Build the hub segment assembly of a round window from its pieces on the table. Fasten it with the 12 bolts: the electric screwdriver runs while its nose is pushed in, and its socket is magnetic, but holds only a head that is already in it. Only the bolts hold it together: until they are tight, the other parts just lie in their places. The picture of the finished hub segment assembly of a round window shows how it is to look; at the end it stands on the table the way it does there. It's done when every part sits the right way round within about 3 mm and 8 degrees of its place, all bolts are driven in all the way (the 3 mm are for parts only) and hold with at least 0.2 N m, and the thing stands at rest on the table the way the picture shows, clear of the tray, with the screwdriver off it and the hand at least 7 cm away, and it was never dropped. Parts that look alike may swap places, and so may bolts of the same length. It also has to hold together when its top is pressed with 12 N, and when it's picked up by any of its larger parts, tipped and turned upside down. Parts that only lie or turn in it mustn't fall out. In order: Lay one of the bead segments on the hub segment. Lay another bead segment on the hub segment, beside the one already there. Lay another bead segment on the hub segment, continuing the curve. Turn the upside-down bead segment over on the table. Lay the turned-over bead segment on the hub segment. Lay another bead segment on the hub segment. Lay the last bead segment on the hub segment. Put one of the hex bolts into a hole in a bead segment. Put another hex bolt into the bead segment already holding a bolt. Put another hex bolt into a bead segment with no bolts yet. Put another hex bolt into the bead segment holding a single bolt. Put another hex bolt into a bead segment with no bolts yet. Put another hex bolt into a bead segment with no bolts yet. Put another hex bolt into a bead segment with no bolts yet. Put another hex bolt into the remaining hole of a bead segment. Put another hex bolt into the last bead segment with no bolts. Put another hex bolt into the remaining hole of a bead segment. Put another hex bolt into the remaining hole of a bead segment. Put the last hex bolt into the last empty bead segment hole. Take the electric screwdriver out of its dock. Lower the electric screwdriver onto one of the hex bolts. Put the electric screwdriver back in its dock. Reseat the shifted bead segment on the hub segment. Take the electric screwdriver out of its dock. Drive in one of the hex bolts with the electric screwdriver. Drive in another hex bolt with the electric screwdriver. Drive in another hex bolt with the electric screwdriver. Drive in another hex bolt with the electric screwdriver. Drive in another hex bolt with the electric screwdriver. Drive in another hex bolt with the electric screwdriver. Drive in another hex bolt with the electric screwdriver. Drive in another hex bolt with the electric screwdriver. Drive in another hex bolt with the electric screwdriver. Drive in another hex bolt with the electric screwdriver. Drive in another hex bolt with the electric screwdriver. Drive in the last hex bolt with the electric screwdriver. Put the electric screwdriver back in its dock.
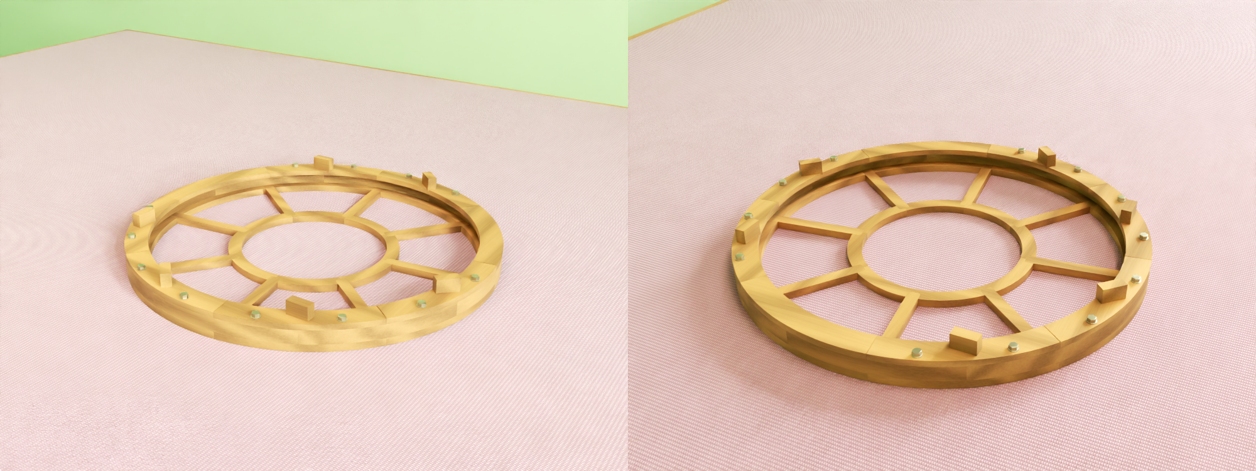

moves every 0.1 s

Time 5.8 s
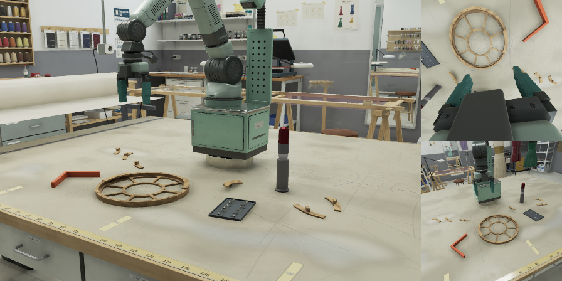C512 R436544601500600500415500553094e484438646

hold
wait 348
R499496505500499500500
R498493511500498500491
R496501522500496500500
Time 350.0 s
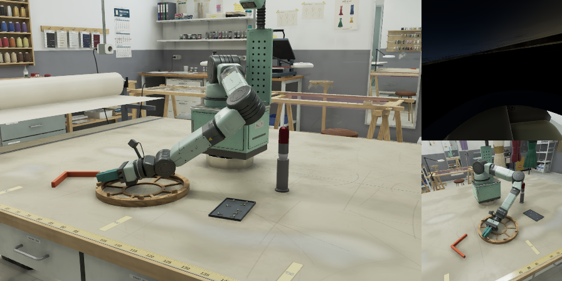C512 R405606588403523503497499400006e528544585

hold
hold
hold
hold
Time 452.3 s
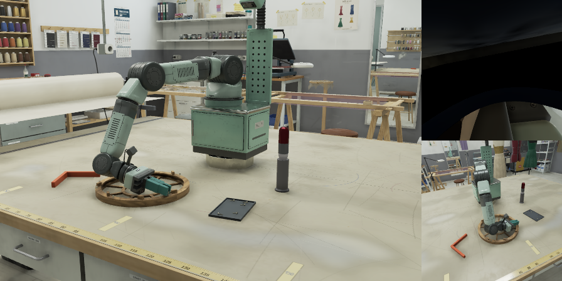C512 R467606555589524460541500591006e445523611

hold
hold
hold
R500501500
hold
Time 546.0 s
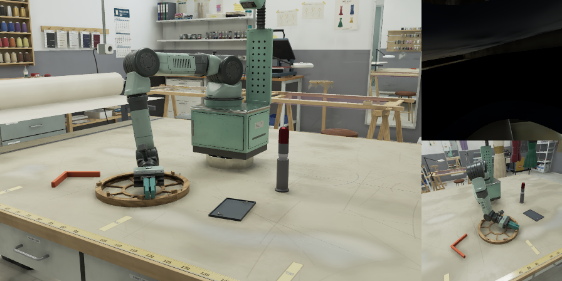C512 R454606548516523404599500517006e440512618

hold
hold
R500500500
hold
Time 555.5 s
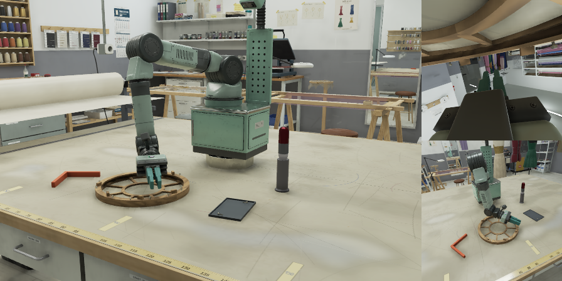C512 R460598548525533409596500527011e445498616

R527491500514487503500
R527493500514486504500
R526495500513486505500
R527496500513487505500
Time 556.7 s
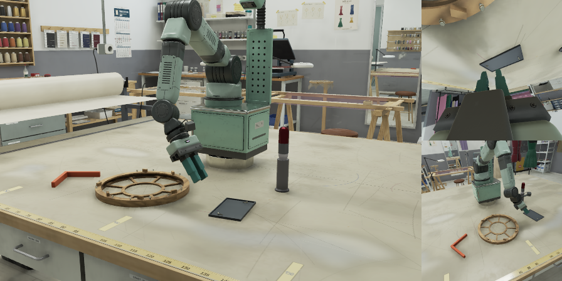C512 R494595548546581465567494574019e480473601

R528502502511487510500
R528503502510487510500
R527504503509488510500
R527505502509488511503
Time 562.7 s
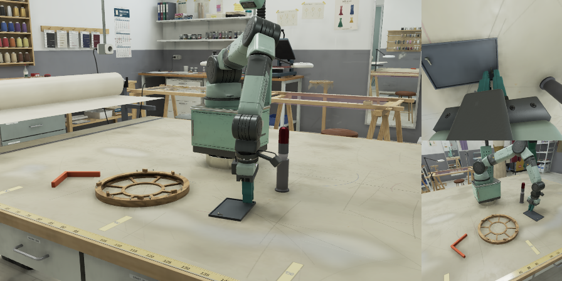C512 R528612551504599514528485595011e540490590

R500504501
R500504501
R501503500
hold
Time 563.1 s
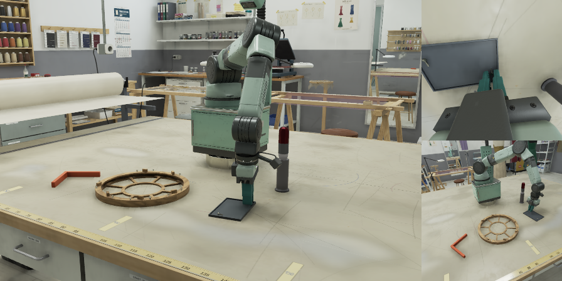C512 R528614551504599514528485595011e540491590

R500501501
R500501501500501500489
hold
R500501499499500500500
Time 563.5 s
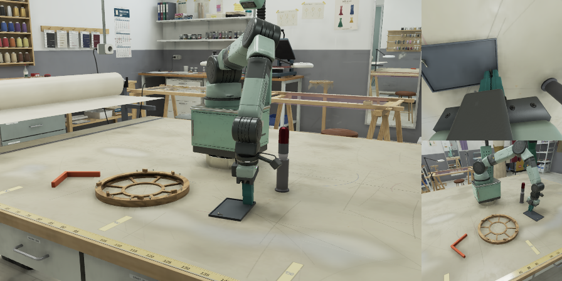C512 R528614551504599514528485595006e540491590

hold
hold
hold
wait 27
R500497501
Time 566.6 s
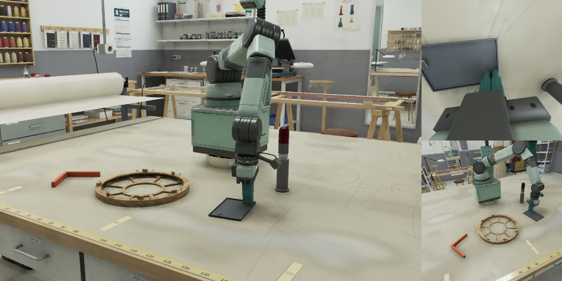C512 R528614551504599514528486595006e540491590

R499487502500499499500
R495477507499498496500
R486469515497495492500
R478468523496491488500e457458511
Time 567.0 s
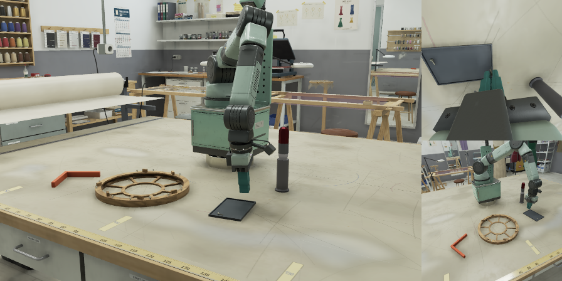C512 R524604556511599511522487597006e534481592

R473473527496489485500
R473483528497489484500
R471488529497489483500
R472491529497489483500
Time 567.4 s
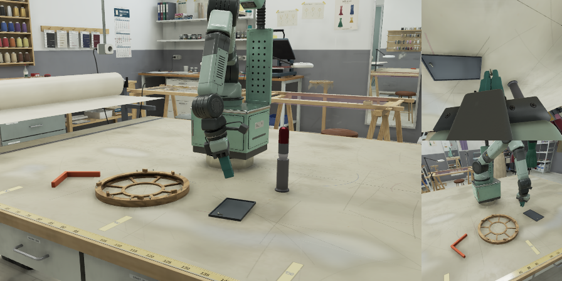C512 R513597567532594509503489599006e510469596

R470493530498490483500
R470494531499490483500
R470496532499489483500
R471497531500489483500
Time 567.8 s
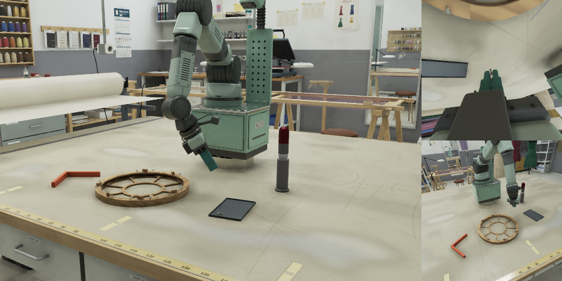C512 R501595580552585513486493599006e487470601

R470497531501489483500
R469498530502489483500
R469499529502490483500
R469500530504490483500
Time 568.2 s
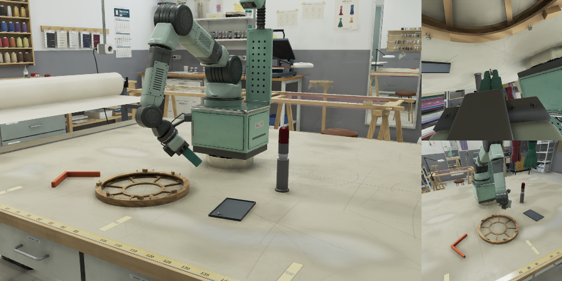C512 R488594593568569524471496596006e470477604

R470501529504490484500
R470502528505489484500
R469502529506489484500
R469503529507490484500
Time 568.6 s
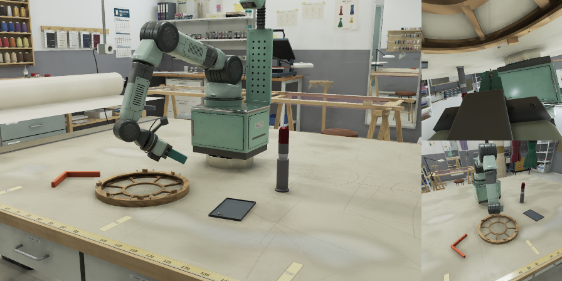C512 R475594605577550539456498590006e458490606

R470506529507490484500
R471510528507490484500
R474515525507491487500
R479518520507493490500
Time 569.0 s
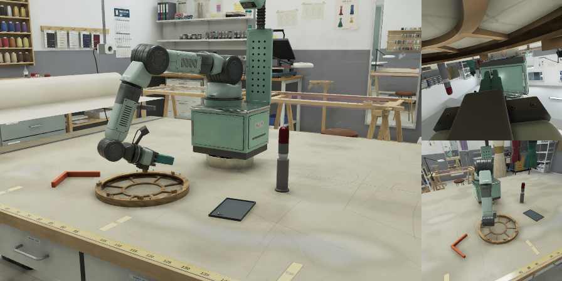C512 R464599616580529553444500583006e449508608

R487518512505495493500
R494515505
R498508501
hold
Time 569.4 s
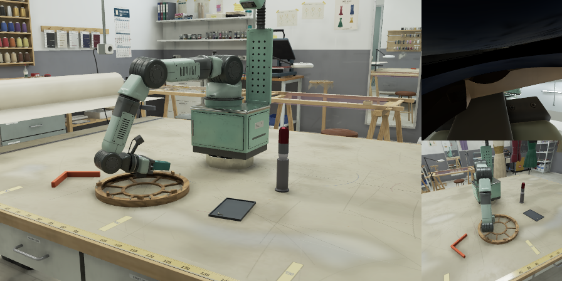C512 R461604618579523557442500581006e447519609

hold
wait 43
R500501500
R500502500
R500503500500500499500
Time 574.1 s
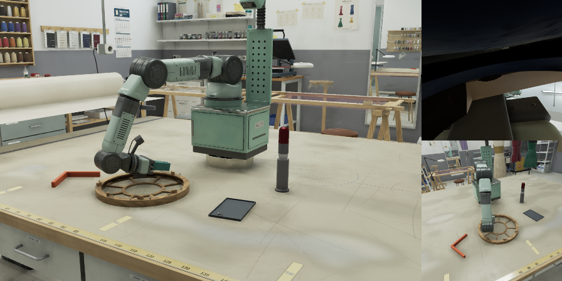C512 R461604618579524556442500581006e447520609

R500503500
R500502500
R500501500
R500501500
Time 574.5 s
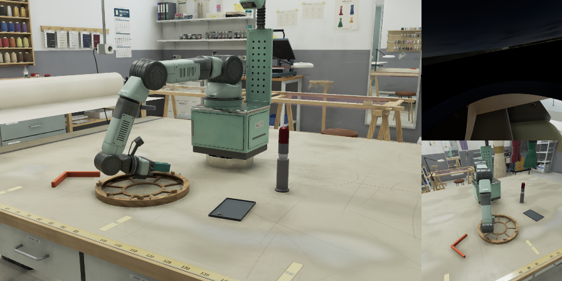C512 R461605618579523556442500581006e447521609

R500501500
R500501500
hold
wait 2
R500501500
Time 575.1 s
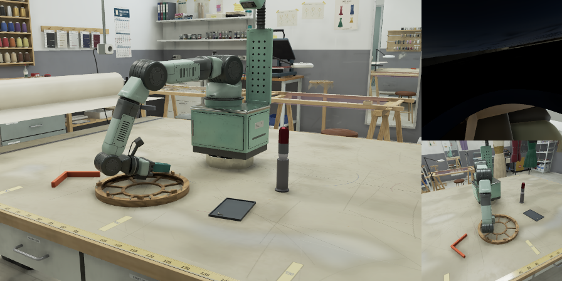C512 R461606618579523556442500581006e447521609

hold
hold
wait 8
R500501500
hold
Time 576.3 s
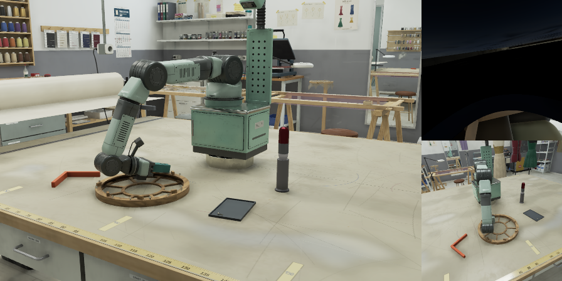C512 R461606618579523556442500581006e447522609

hold
hold
hold
hold
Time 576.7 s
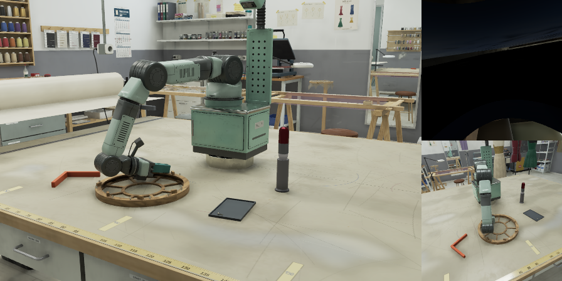C512 R461606618579523556442500581006e447522609

hold
hold
hold
hold
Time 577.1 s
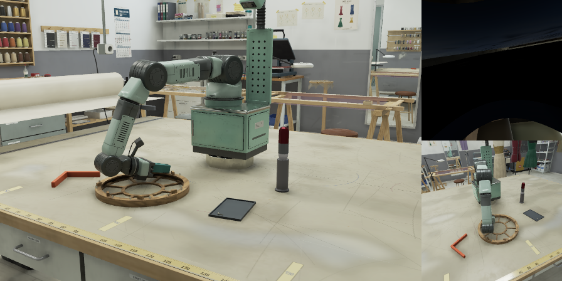C512 R461606618579523556442500581006e447522609

hold
hold
hold
hold
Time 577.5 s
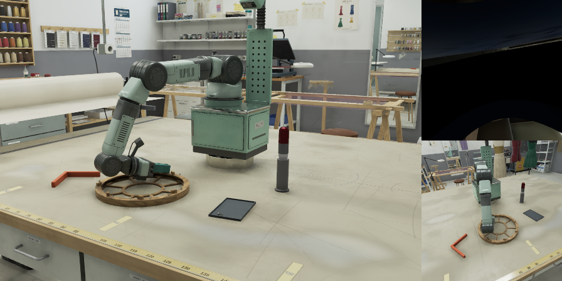C512 R461606618579523556442500581006e447522609

hold
hold
hold
hold
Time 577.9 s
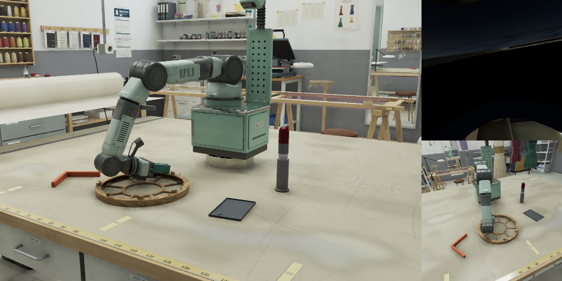C512 R461606618579523556442500581006e447522609

hold
hold
hold
hold
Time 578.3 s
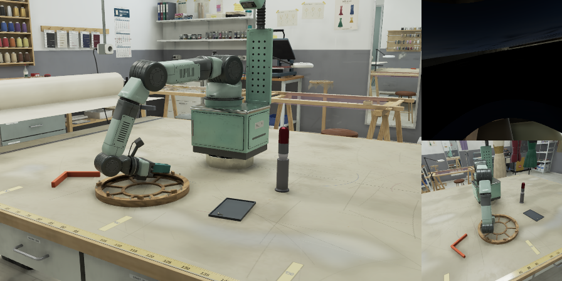C512 R461606618579523556442500581006e447522609

hold
hold
hold
hold
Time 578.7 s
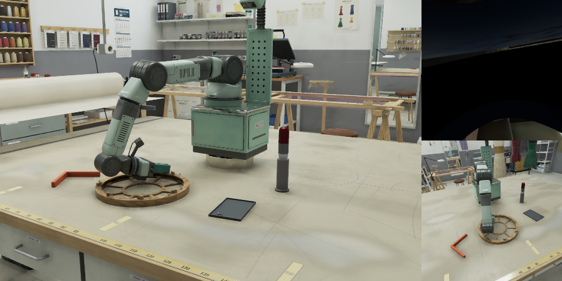C512 R461606618579523556442500581006e447522609

hold
hold
hold
hold
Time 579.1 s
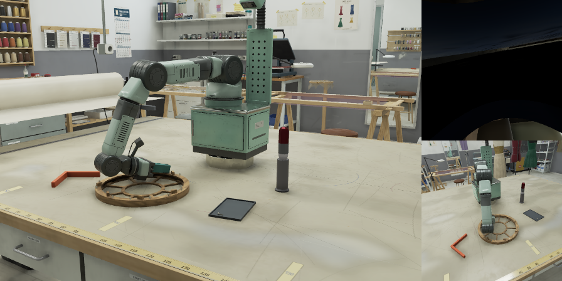C512 R461606618579523556442500581006e447522609

hold
hold
hold
hold
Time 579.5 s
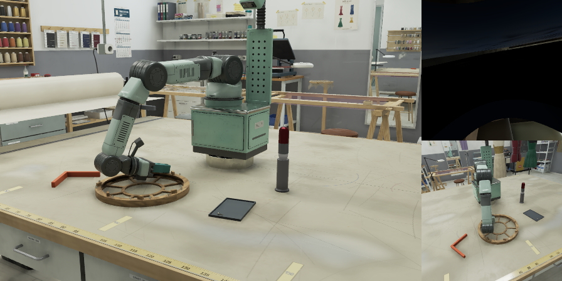C512 R461606618579523556442500581006e447522609

hold
hold
hold
hold
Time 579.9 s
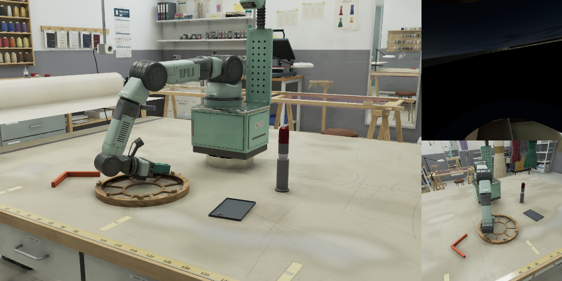C512 R461606618579523556442500581006e447522609

hold
hold
hold
hold
